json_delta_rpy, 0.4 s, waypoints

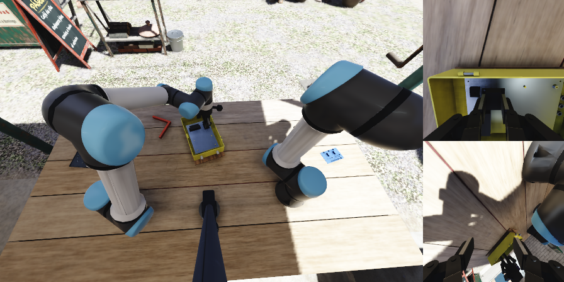R 352 -492 149, -19 67 -72, -74 39 55, 66. L 467 -6 88, -1 0 -100, -96 -28 1, 25. Camera -94 -4 847, 50 -3 -87, -6 -100 0

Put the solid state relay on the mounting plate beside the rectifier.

{"right": {"position": {"x": -36.0, "y": -87.7, "z": -14.5}, "rotation": {"roll": -22.0, "pitch": -3.5, "yaw": -15.5}}, "left": {"position": {"x": 0.0, "y": 0.1, "z": -8.0}, "rotation": {"roll": -0.1, "pitch": -0.3, "yaw": 0.0}, "grip": 0.00}}
